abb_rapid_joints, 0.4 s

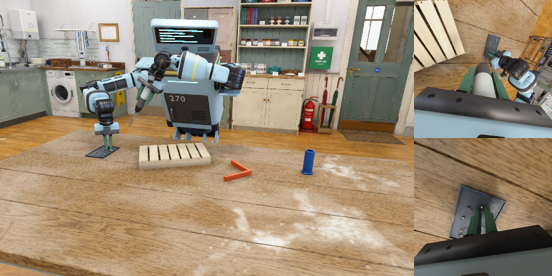R joints 98 56 -80 109 75 -86 18, 480 -288 16, 0 0 -100, -56 83 0, 9. L joints 127 15 -79 90 104 -73 76, 500 -80 268, 0 -51 -86, 1 -86 51, 35. Torso joints 360. Base. Camera 1623 489 491, -93 -22 -31, -24 97 2
T_ROB_R: MoveAbsJ [97.8,55.9,-79.8,108.6,75.2,-85.8,17.9], vmax, fine, tool0;
T_ROB_R: g_MoveTo 9.5;
T_ROB_L: MoveAbsJ [127.0,14.9,-78.7,89.5,103.7,-73.1,76.4], vmax, fine, tool0;
T_ROB_L: g_MoveTo 35.3;
Set_torso [360.0];
Set_base [0.0,0.0,0.0];

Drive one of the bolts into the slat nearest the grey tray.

T_ROB_R: MoveAbsJ [97.5,55.8,-79.8,108.5,75.0,-85.6,17.9], vmax, fine, tool0;
T_ROB_R: g_MoveTo 0.4;
T_ROB_L: MoveAbsJ [127.1,14.9,-78.6,89.5,103.8,-73.1,76.4], vmax, fine, tool0;
T_ROB_L: g_MoveTo 25.4;
Set_base [0.1,0.1,0.0];
